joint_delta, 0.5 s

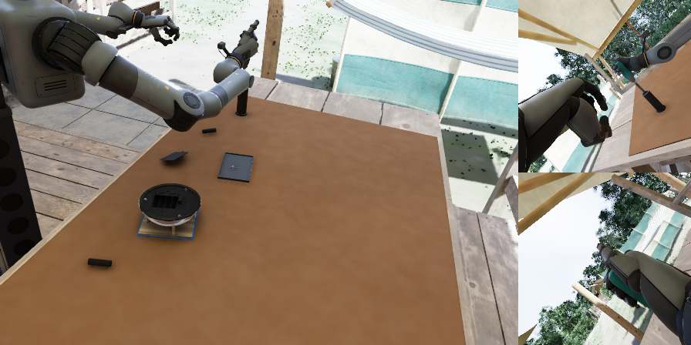R joints 43 38 -36 70 -125 -21 -91, 746 -70 1063, 42 85 30, 84 -49 22, 0, tips 70 94 79, 24 39 85, 6 31 77, -12 27 71. L joints 23 76 -36 123 35 -10 33, 599 148 984, 53 -38 -75, -51 56 -65, 1, tips 17 -34 108, 25 -59 109, 6 -44 75, -13 -40 67. Torso joints 584. Base. Camera -301 -1218 1478, 61 57 -55, 73 -68 10

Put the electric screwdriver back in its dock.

R492474449426462418538500t497501501i500499492m500502493r500501494 L498500502501499500500499t500500500i500500500m500500500r500500500
